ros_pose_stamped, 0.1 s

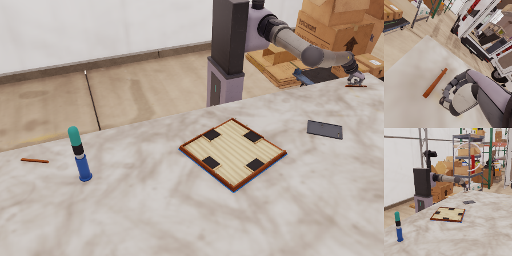R 449 -369 23, 4 13 -99, 94 -33 0, 0, tips 15 34 90, 16 45 91, 5 37 57, -8 35 51. Base. Camera -857 -1492 914, 27 74 -61, 94 -35 0
pose: {position: {x: 0.4486, y: -0.3685, z: 0.0226}, orientation: {x: -0.815, y: -0.576, z: -0.054, w: 0.039}}
gripper: {position: 0.0000}
thumb: {thumb_x: 0.0151, thumb_y: 0.0339, thumb_z: 0.0900}
index: {index_x: 0.0157, index_y: 0.0450, index_z: 0.0912}
middle: {middle_x: 0.0055, middle_y: 0.0373, middle_z: 0.0568}
ring: {ring_x: -0.0082, ring_y: 0.0351, ring_z: 0.0508}
base: {forward: 0.0000, left: 0.0000, turn_left: 0.000}

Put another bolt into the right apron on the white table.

pose: {position: {x: 0.4462, y: -0.3674, z: 0.0090}, orientation: {x: -0.817, y: -0.572, z: -0.054, w: 0.039}}
gripper: {position: 0.0002}
thumb: {thumb_x: 0.0151, thumb_y: 0.0359, thumb_z: 0.0889}
index: {index_x: 0.0157, index_y: 0.0432, index_z: 0.0903}
middle: {middle_x: 0.0055, middle_y: 0.0374, middle_z: 0.0567}
ring: {ring_x: -0.0082, ring_y: 0.0351, ring_z: 0.0505}
base: {forward: -0.0001, left: 0.0000, turn_left: 0.000}
